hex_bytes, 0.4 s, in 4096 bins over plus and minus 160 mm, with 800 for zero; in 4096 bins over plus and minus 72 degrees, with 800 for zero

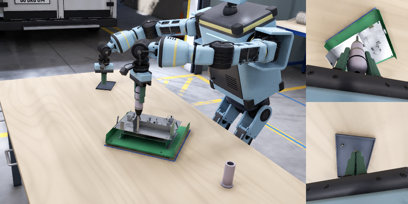R -259 753 2044, -1 100 4, -97 0 -23, 2. L -22 555 1346, 1 100 1, -46 -1 89, 36. Base. Camera 1546, 2 39 92, 100 -6 0

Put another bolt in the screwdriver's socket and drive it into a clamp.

BAA6C17107D58FA86DFFF7FF81484E800800800FFF800800800
